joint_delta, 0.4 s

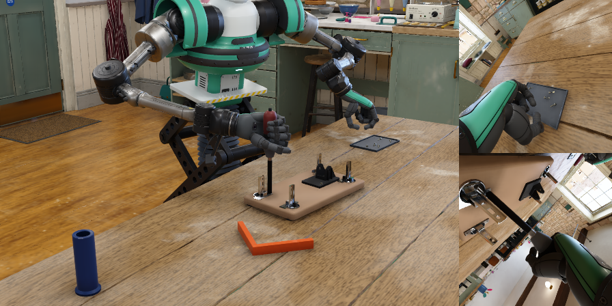R joints 30 64 -33 94 -30 19 -4, 635 -301 167, 100 1 -5, -2 99 -17, 0, tips 35 64 103, 20 38 68, 6 36 69, -9 31 66, -21 29 64. L joints 38 59 -57 133 21 -107 116, 400 246 47, 7 -4 -100, -55 -83 -1, 4, tips 18 -33 106, 18 -61 108, 7 -43 74, -10 -40 66, -21 -39 59. Torso joints 226. Base. Camera 1634 -1264 594, -75 59 -31, 62 78 -1

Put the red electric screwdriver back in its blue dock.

R527487494441531556547500t499501499i501506488m500507488r499509485l500510483 L500500500500500499500499t500500500i500500500m500500500r500500500l500500500 B500500500
